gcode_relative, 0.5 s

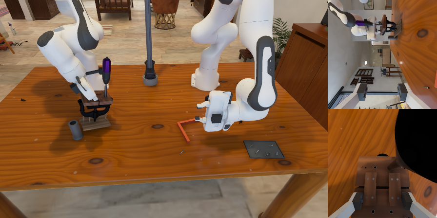R 382 -261 179, -15 33 -93, 90 44 1, 64. L 512 200 151, 0 -100 0, 0 0 -100, 52. Camera 1118 3 669, -78 6 -63, 7 100 1

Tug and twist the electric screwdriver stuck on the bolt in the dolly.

T1 G91 G1 X4.9 Y-2.7 Z6.0 A-0.1 B-0.6 C-0.5 S54.5
